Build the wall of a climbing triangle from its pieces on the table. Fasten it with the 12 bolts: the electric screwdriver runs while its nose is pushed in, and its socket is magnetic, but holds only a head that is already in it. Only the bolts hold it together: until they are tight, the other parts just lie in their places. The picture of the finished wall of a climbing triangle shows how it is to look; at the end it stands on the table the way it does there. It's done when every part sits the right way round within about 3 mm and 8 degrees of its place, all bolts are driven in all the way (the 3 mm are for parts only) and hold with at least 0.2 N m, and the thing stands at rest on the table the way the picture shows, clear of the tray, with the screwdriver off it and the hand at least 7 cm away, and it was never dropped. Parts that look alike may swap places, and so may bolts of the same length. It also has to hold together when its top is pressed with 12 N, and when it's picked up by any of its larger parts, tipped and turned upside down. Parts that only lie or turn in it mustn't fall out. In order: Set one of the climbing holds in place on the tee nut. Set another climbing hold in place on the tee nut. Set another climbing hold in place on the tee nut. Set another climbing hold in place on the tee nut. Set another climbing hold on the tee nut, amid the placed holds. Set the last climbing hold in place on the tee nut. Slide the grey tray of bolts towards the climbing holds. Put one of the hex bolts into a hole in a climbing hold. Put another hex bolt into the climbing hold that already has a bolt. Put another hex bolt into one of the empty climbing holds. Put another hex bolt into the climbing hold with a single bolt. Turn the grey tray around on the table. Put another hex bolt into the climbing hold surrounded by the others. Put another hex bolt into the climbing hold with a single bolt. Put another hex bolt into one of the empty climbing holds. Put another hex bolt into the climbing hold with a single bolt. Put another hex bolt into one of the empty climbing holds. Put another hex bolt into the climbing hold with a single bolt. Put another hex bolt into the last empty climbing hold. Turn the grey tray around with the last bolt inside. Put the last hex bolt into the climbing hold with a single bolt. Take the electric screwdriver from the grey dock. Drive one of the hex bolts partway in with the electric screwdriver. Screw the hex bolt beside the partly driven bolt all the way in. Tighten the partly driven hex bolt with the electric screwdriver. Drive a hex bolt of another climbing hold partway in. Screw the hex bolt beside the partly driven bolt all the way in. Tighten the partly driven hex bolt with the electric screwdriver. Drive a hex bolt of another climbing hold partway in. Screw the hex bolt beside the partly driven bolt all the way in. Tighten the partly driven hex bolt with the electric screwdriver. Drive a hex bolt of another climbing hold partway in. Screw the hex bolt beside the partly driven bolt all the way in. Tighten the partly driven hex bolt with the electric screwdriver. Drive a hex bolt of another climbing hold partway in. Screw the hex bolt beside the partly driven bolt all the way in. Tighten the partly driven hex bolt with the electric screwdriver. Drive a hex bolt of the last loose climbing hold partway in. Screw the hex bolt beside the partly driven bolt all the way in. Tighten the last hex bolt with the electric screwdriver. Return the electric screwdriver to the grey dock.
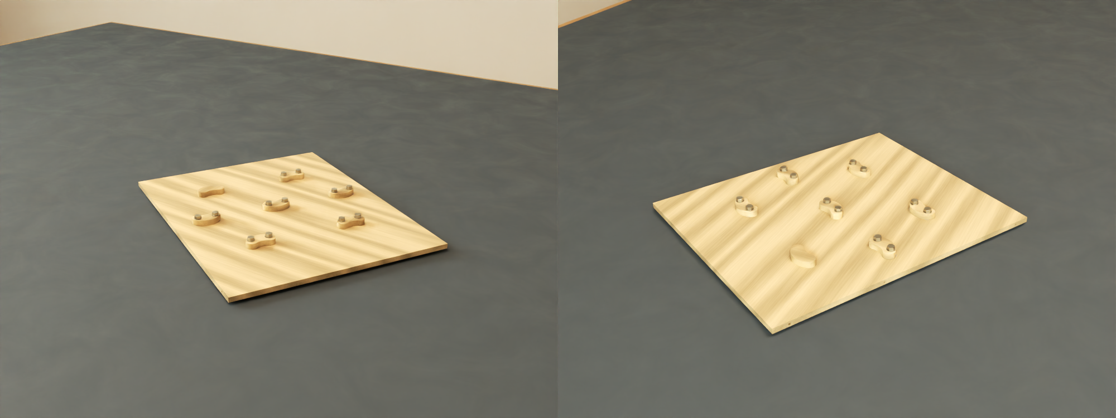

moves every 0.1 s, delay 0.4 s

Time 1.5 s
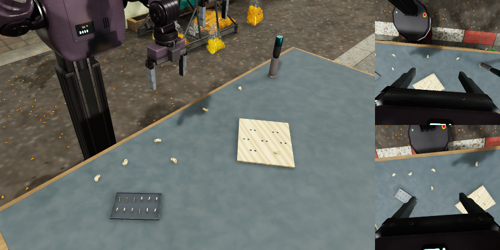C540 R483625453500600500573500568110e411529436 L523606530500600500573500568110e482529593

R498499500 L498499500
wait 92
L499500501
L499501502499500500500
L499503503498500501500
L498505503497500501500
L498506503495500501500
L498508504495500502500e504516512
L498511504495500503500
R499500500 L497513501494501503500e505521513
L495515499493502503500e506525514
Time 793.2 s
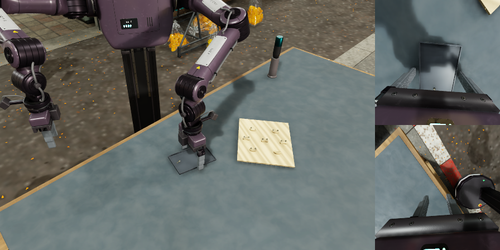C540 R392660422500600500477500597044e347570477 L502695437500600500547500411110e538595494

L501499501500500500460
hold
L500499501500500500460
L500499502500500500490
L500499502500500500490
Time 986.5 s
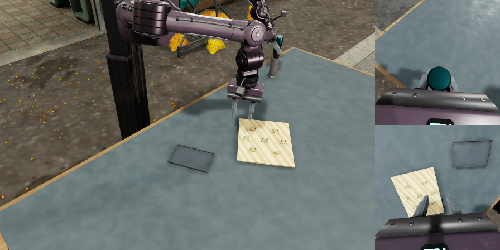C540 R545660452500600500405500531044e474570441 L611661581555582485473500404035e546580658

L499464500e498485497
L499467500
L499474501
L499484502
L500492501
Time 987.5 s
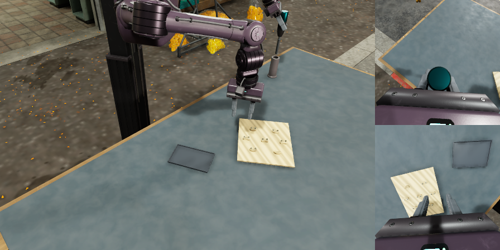C540 R545660452500600500405500531044e474570441 L611633582555582485474500404035e542570660

hold
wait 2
B500500498
B500501490
B500502477
B501503462
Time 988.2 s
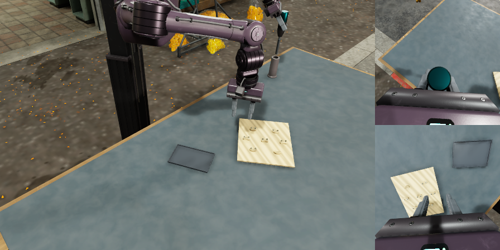C540 R545660452500600500405500531044e474570441 L611633582555582485474500404035e542570660

B501504450
B501504440
B502505433
B502505430
B501505429
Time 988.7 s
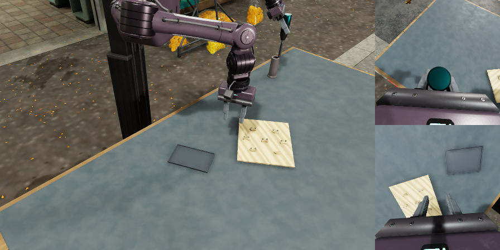C540 R535660445500600500408500539044e466570441 L612633569554582480465499406035e549570655

B501505432
B502505437
B501504446
B501503457
B501503471
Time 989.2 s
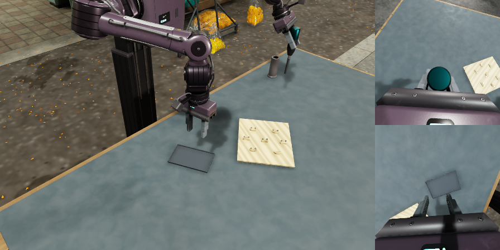C540 R502660429500600500421500561044e435570443 L608633529547582467442500418035e569570629

B500502485
hold
hold
hold
hold
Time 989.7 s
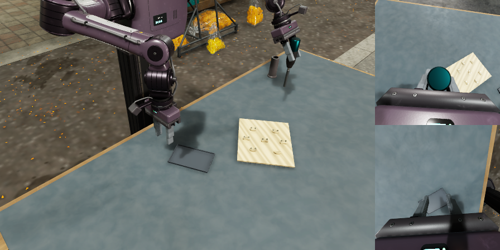C540 R479660424500600500432500573044e413570450 L600633505541582460430500429035e579570607

hold
hold
hold
hold
hold
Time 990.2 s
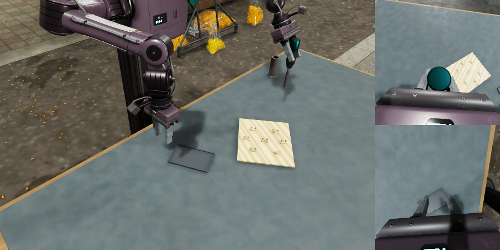C540 R479660424500600500432500574044e412570450 L600633505540582459429500429035e580570607

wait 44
R500499501500500500460
R503500502499498499460
R508501504498495498460
R518503508496491496500
R528505512494486494464
R536507515492482492500
R541507516490480491500
R542508517488479492500e519500498
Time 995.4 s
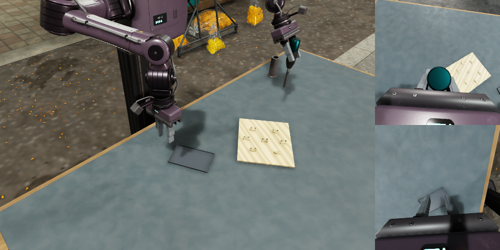C540 R482660425502600498428503570028e412570450 L600633505540582459429500429035e580570607

R543508517487479492500
R542508518486479493500
R541509520486479494500
R541509520485480494500e531502501
R540508520484480494500
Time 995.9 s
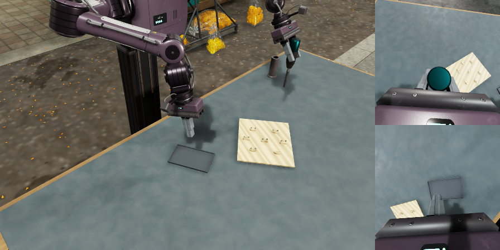C540 R503665433520597484411524538000e419571449 L600633505540582459429500429035e580570607

R541506519483481495500 L497499498500501500500
R543505518483482497500 L495499495500503500500
R544506516482482497500e544504510 L492501491500505500500
R543507516481482497500e541509511 L490502488500507500500
R541507516480483498500e536518511 L487502483500509500500
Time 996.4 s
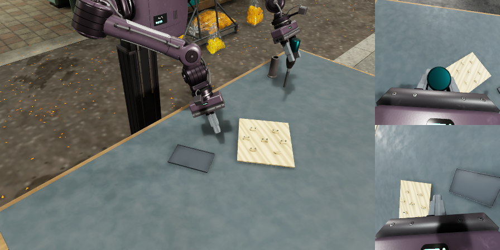C540 R527670444539587469408538492000e434572449 L600633505540582459429500429035e580570607

R539507516480484498500 L484502480500510500500
R540506516479485499500e538516518 L482503476499512500500
R540505516478486499500e536519520 L481503473499513499500
R539505515479487500500 L481504472500514499500
R535505514480488500500e530521523 L480505471500515500500
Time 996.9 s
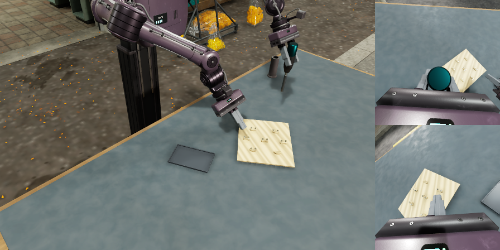C540 R551674453554572457419531450000e455577454 L596635498534582455421500439035e580570603

R528509512484491500500 L480503470500515500500e498503477
R518517510489495500500e518524517 L480504472500514500500
R510519506493497500500e509526510 L480503472499514500500
R501522503 L480506473500515500500
R499517500 L481504473500515500500
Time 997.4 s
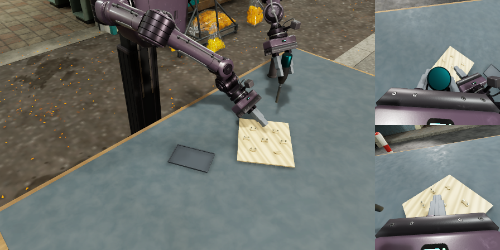C540 R572678462567553448435506424000e474587465 L586639482522582447408500462035e580571594

R499512499500500499500e500514503 L482503473500514500500
R498508500 L482504473499514500500
L481504473499515499500
L480504474500514499500
L479504473500514500500
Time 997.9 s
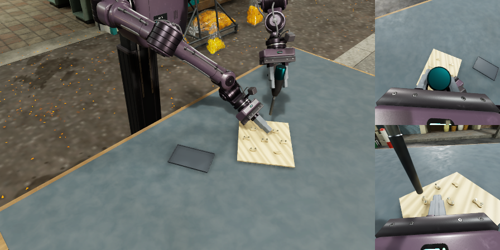C540 R577688464568549446438499421000e480597471 L577642467506582443401499489035e578572581

L478505473500514500500
L479505474500513500500
L483507479499511500500
L487508485499509499500
L491509491500506499500
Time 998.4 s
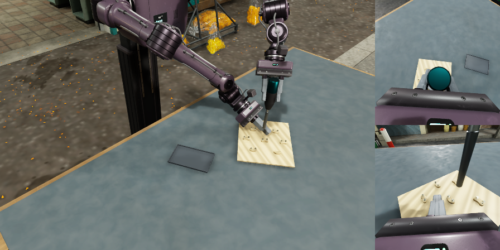C540 R577690464569549446438500421000e479599471 L566645451490582444401500516035e574574566

L493508495500504500500
L496507497
L498506500500501500500
L499504502
hold
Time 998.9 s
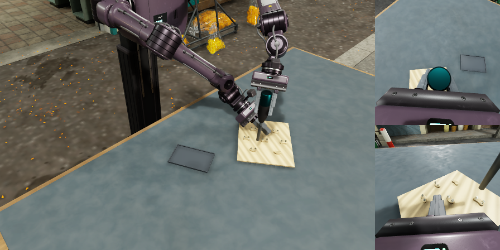C540 R576690464569549446438500421000e479599471 L559650441481582446406500533035e567577554

hold
hold
hold
hold
hold
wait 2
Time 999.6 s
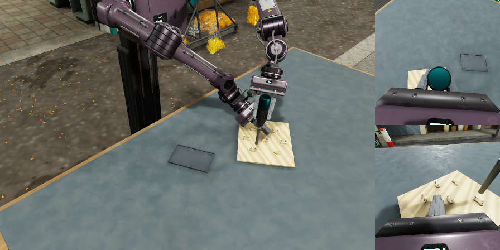C540 R576690464569549446438500421000e479599471 L559653441480582446406500535035e566579553

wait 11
R499501501 L499499501
R499503501e499508501 L499500501
R499505501 L499501501
R498506501e498510500 L499501500
R498505502 L498502500
R497506501 L498502501
R498508500 L500502501
L501502501
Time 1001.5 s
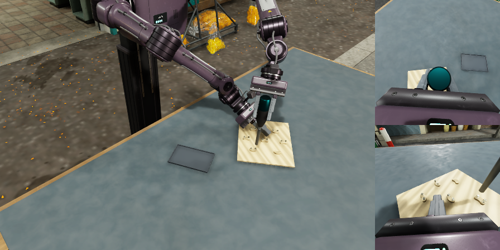C540 R577692464569549446438500422000e479601471 L559654441480582446406500535035e566579553

R497508501 L500501501
hold
hold
L500499500
hold
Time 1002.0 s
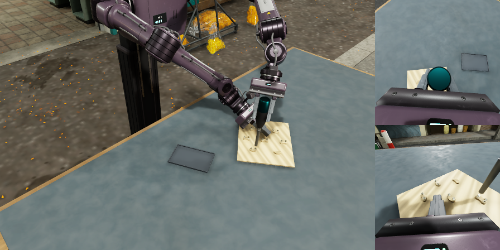C540 R577692464569547445438500422000e479603471 L559655441480582446406500535035e566580552

hold
hold
hold
hold
hold
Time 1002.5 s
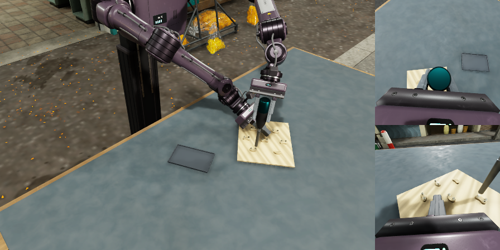C540 R577692464569547445438500422000e479603471 L559656441480582446406500535035e566581552

hold
hold
hold
hold
hold
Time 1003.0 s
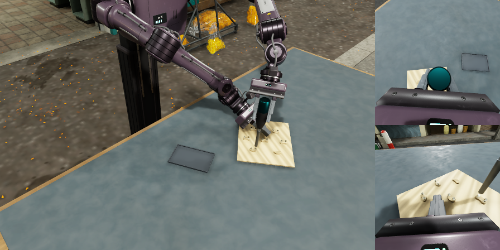C540 R577692464569547445438500422000e479603471 L559656441480582446406500535035e566581552

hold
hold
hold
hold
hold
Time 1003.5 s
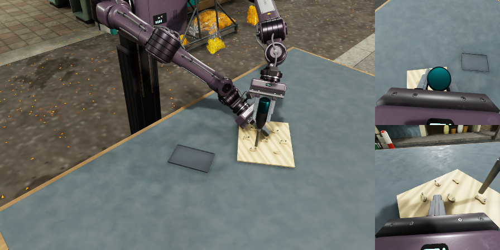C540 R577692464569547445438500422000e479603471 L559656441480582446406500535035e566581552

hold
hold
hold
hold
hold
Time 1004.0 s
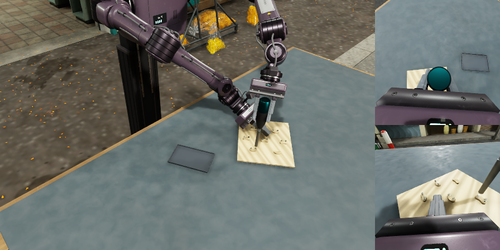C540 R577692464569547445438500422000e479603471 L559656441480582446406500535035e566581552

hold
hold
hold
hold
hold
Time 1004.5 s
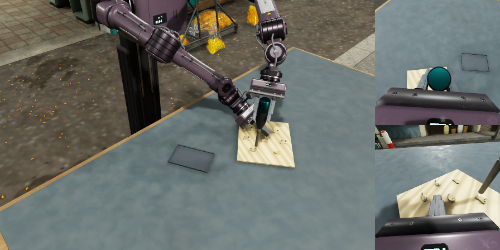C540 R577692464569547445438500422000e479603471 L559656441480582446406500535035e566581552

hold
hold
hold
hold
hold
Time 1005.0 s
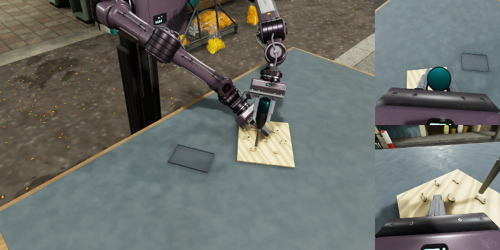C540 R577692464569547445438500422000e479603471 L559656441480582446406500535035e566581552

hold
hold
hold
hold
hold
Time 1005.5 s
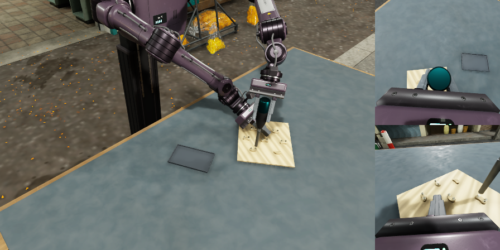C540 R577692464569547445438500422000e479603471 L559656441480582446406500535035e566581552

hold
hold
hold
hold
hold
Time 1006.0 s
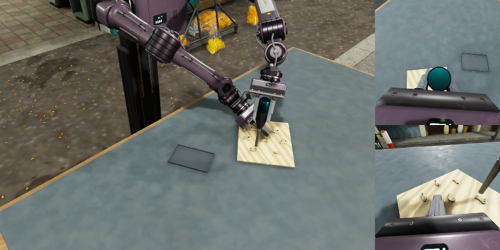C540 R577692464569547445438500422000e479603471 L559656441480582446406500535035e566581552

hold
hold
hold
L500501500
L500503500
L499503500
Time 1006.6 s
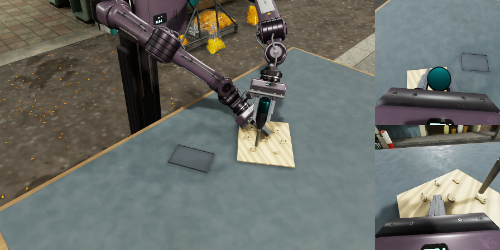C540 R577692464569547445438500422000e479603471 L559656441480582446406500535035e566581552

L499502500
L500501500
L500501501
L500502501
L500502501
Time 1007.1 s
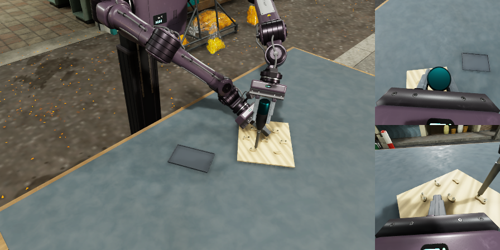C540 R577692464569547445438500422000e479603471 L559657440480582446406500535035e566581552

L500502500
L500502500
hold
hold
hold
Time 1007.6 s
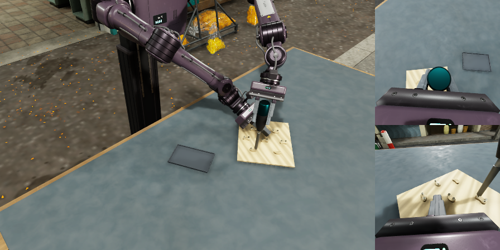C540 R577692464569547445438500422000e479603471 L559658440480582446406500535035e566582552

hold
hold
hold
hold
hold
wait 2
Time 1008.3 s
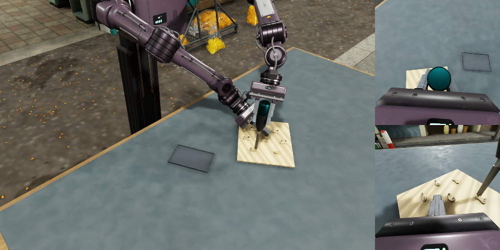C540 R577692464569547445438500422000e479603471 L559658440480582447406500535035e566582551

hold
hold
hold
hold
hold
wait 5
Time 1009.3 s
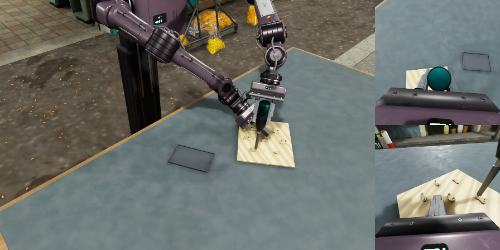C540 R577692464569547445438500422000e479603471 L559658440480582447406500535035e566582551

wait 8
L500503501
L500505501
L499506501
L499507501
L499507501
L499507501
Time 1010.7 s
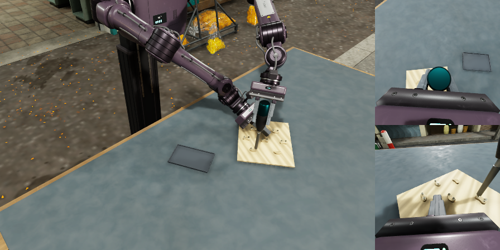C540 R577692464569547445438500422000e479603471 L559659440480582446406500535035e566582551

hold
hold
hold
hold
hold
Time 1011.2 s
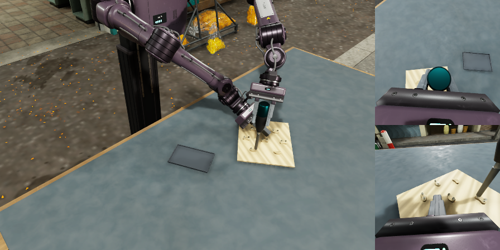C540 R577692464569547445438500422000e479603471 L559660440480582446406500535035e566583551

L500505500
hold
hold
hold
L499505501
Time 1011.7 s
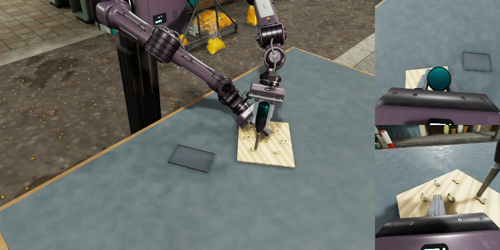C540 R577692464569547445438500422000e479603472 L559660440480582446406500535035e566583551

hold
L499505500
L499504500
L499500500
L499498500
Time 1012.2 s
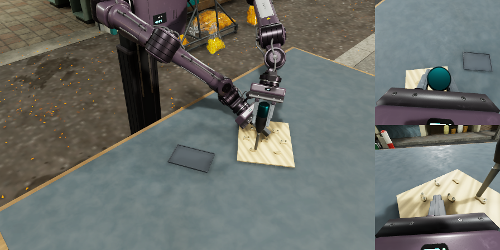C540 R577692464569547445438500422000e479603472 L559660440480582446406500535035e565583551

hold
hold
hold
hold
hold
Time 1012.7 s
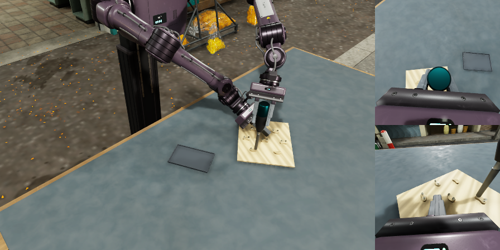C540 R577692464569547445438500422000e479603471 L559659440480582447406500535035e565583551

hold
hold
hold
hold
hold
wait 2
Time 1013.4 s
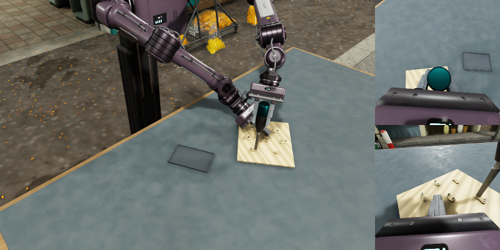C540 R577692464569547445438500422000e479603471 L559659440480582447406500535035e566583551

hold
hold
hold
hold
hold
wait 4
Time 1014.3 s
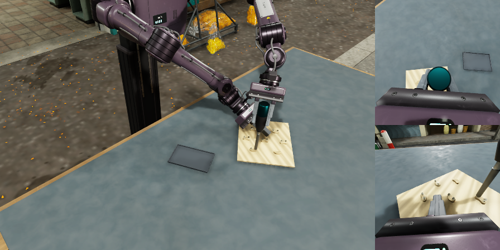C540 R577692464569547445438500422000e479603471 L559659440480582447406500535035e566583551

hold
hold
hold
hold
hold
hold
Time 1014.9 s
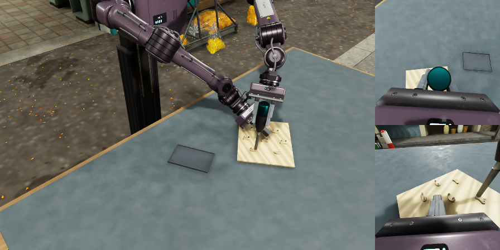C540 R577692464569547445438500422000e479603471 L559659440480582447406500535035e566583551

L500499500
L500497500
L499495500
L499492501
L498491501
L494493502
L491495502
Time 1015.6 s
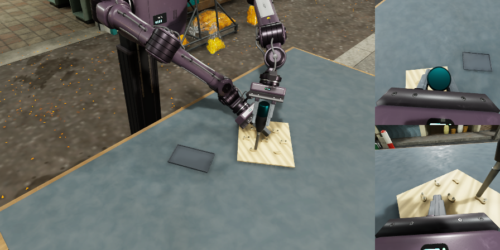C540 R577692464569547445438500422000e479603471 L559659440480582447406500535035e566583551

L491496501
L492497501
L495498501
hold
hold
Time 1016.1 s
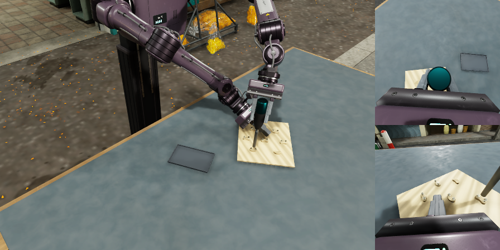C540 R577692464569547445438500422000e478603471 L556656441480582446406500535035e566581552

hold
hold
hold
hold
hold
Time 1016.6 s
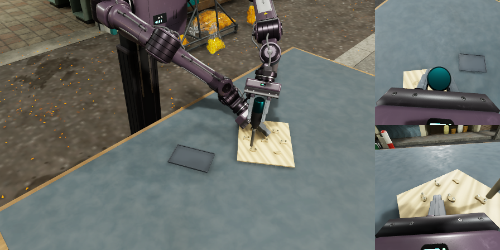C540 R577692464569547445438500422000e479603471 L554656441480582446406500535035e566581552

hold
hold
hold
hold
hold
hold
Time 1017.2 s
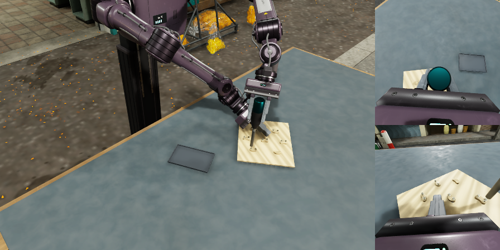C540 R577692464569547445438500422000e479603471 L555656441480582446406500535035e566581552

hold
hold
hold
hold
hold
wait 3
